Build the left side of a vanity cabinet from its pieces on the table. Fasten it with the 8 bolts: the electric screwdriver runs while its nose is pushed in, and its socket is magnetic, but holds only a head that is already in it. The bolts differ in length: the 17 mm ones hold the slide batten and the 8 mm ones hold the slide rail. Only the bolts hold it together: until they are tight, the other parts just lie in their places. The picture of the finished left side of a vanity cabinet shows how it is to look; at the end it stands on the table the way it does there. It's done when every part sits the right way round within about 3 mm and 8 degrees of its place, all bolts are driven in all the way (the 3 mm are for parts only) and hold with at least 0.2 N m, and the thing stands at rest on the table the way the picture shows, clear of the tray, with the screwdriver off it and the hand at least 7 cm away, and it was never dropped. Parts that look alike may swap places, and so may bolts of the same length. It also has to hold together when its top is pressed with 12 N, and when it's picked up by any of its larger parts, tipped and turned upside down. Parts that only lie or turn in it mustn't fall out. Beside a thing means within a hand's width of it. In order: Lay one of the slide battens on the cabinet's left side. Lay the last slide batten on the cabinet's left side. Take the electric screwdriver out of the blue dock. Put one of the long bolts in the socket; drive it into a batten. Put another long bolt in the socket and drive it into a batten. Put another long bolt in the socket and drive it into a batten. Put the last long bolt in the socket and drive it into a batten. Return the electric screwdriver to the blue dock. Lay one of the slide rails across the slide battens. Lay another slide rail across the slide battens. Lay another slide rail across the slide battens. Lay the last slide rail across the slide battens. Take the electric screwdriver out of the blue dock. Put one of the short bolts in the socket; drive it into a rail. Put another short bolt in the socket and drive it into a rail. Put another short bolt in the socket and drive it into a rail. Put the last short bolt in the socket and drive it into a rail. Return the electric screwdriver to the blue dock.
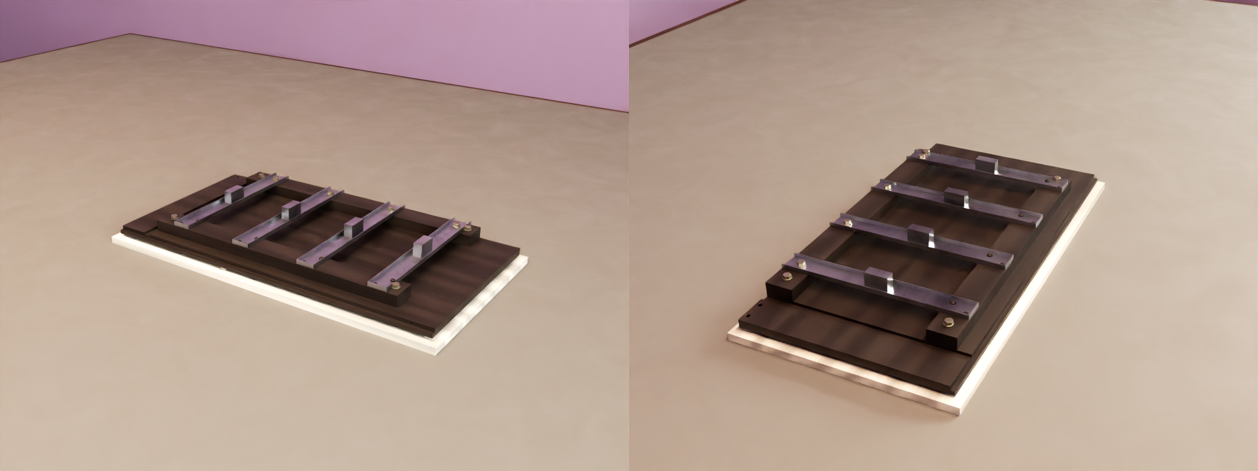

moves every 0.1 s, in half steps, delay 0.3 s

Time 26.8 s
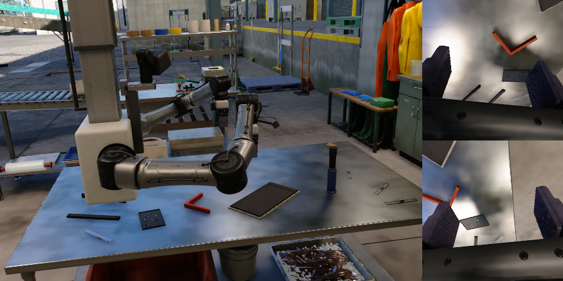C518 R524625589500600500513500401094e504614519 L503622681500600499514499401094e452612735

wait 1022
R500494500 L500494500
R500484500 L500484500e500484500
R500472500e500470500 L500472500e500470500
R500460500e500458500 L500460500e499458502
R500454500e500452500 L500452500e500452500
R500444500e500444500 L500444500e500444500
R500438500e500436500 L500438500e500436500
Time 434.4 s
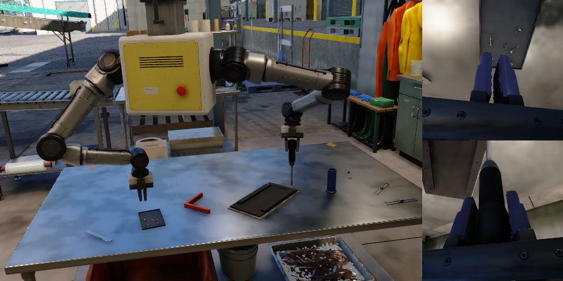C518 R579652662495597475598499480035e607569607 L417682621499600505599500517008e343612594

hold
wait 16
R500500500
R499504497
R495508496
R495510496
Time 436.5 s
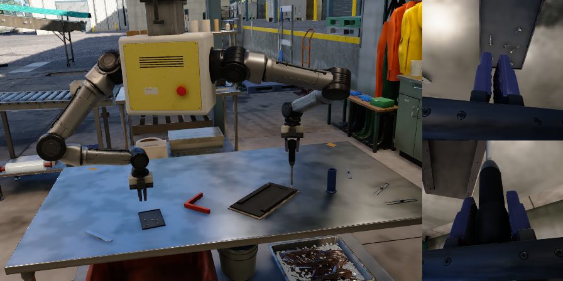C518 R579652662495597475598499480035e607569607 L417682621499600505599500517008e343612594

R497510497
R499508497
R498506499
R500506500
R500506500
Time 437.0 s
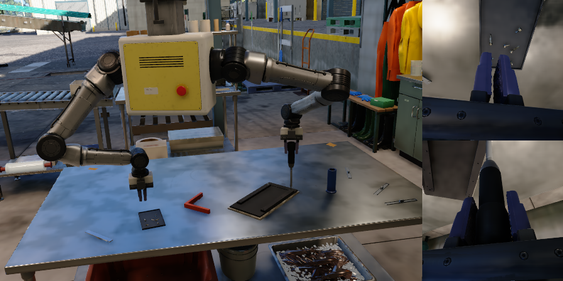C518 R578655661495597475598499480035e607570607 L416682621499600505599500517008e343612594

R500506500
R499504502
R499504502
R502504501
R502504501
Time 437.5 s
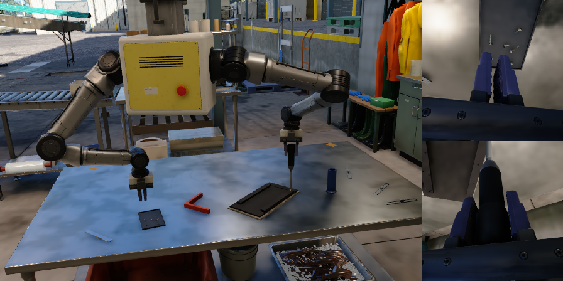C518 R578657661495597475598499480035e607571607 L417682621499600505599500517008e343612594

hold
R498502499
hold
hold
hold
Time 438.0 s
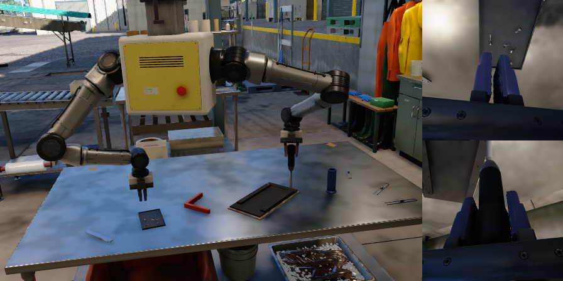C518 R578658661495597475598500480035e606572608 L417682621499600505599500517008e343612594

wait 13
R500504500
R500506500
hold
R501506498
hold
hold
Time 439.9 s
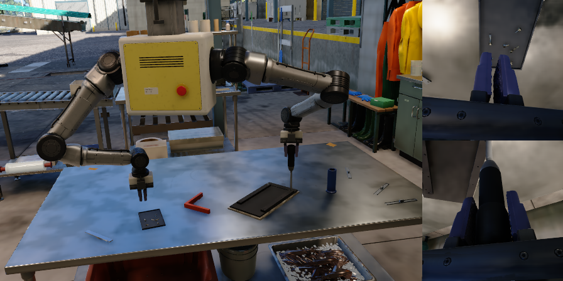C518 R578658661495597475598499480035e606572608 L417682621499600505599500517008e343612594

R498506499
hold
hold
hold
hold
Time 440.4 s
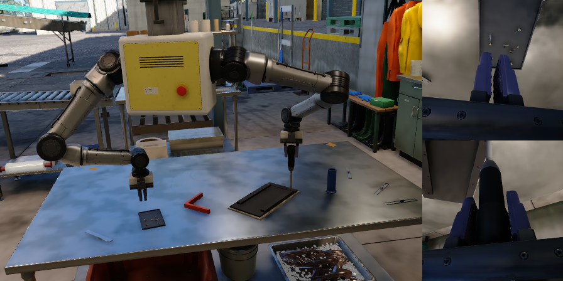C518 R578659661495597475598499480035e606572608 L417682621499600505599500517008e343612594

hold
R499506497
hold
hold
hold
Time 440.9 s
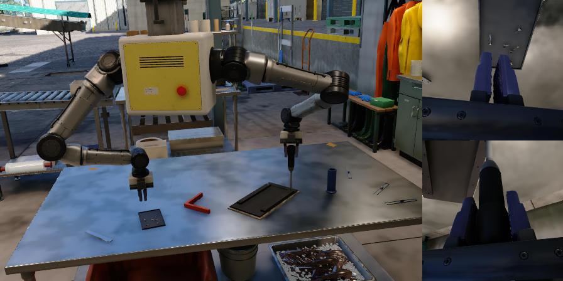C518 R578659661495597475598499480035e606573608 L417682621499600505599500517008e343612594

hold
hold
R500506500
hold
hold
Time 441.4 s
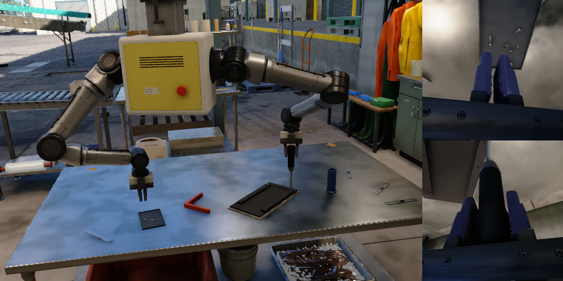C518 R578659661496597475598499480035e606572608 L417682621499600505599500517008e343612594

hold
hold
hold
hold
R499506497
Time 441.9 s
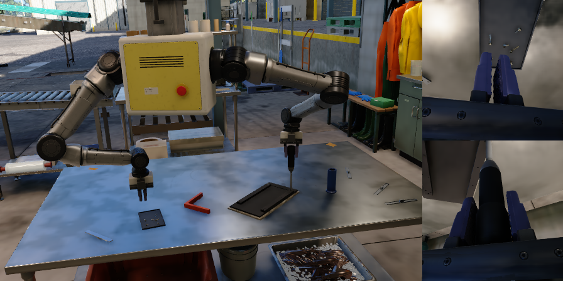C518 R578659661495597475598499480035e606573608 L417682621499600505599500517008e343612594

hold
hold
hold
hold
hold
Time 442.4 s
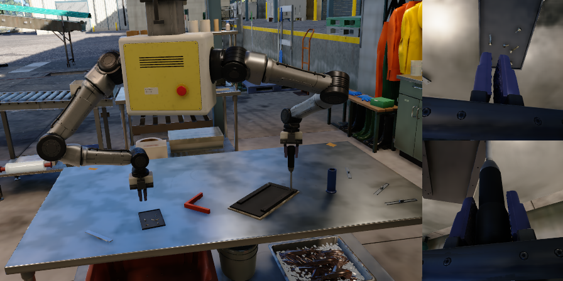C518 R578659661496597475598499480035e606573608 L417682621499600505599500517008e343612594

R500506500
hold
hold
hold
hold
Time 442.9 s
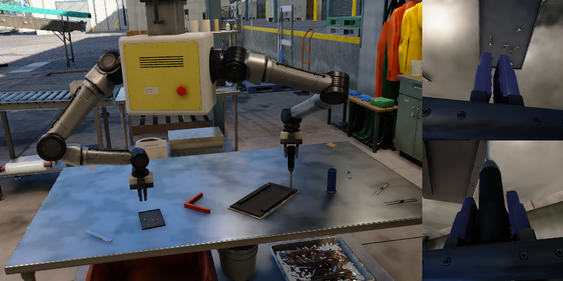C518 R578659661495597475598499480035e606573608 L417682621499600505599500517008e343612594

R499506497
hold
hold
hold
hold
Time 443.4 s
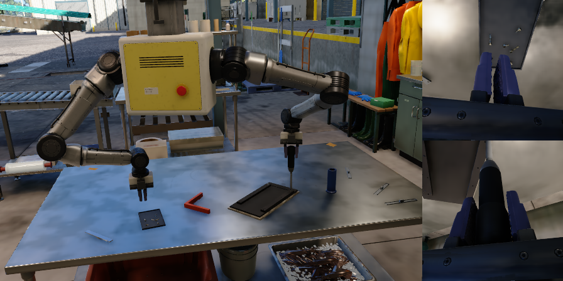C518 R578659661495597475598499480035e606573608 L417682621499600505599500517008e343612594

hold
R498506499
hold
hold
R501506498
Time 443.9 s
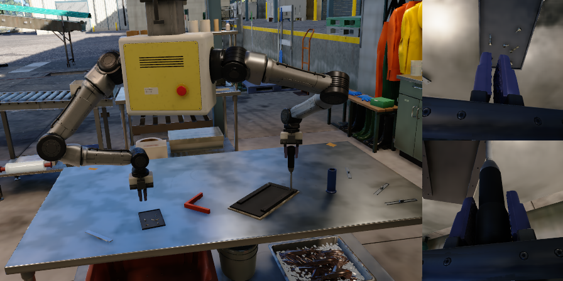C518 R578660661496597475598499480035e606573608 L417682621499600505599500517008e343612594

hold
hold
hold
hold
hold
